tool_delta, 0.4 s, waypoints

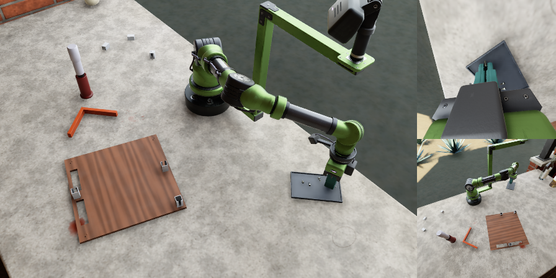R 365 955 696, 0 100 0, -53 0 -85, 7. Camera 970, 0 74 68, 100 0 0

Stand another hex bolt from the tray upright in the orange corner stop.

R500500497500500500497
